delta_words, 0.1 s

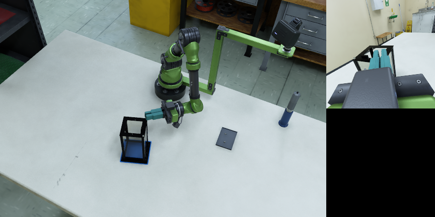R -51 1115 913, -95 -5 -30, -30 0 95, 6. Camera 1326, 1 76 65, 100 -1 0

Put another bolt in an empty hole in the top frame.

R down 2 close 2
